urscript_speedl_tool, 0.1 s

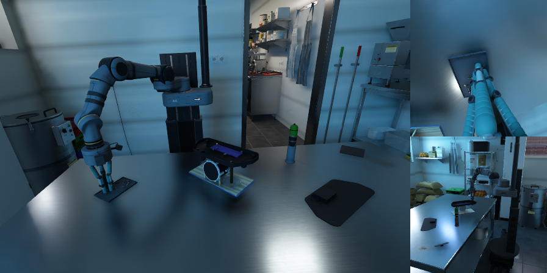R -441 497 696, 0 100 0, -100 0 -6, 12. Base. Camera 512, -2 37 93, 100 5 0

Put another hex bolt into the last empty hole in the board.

speedl(in_tool([0.001, -0.046, -0.069, 0.04, 0.01, 0.00]), a=5)
rq_move(241)
set_base([0.000, 0.000, 0.00])
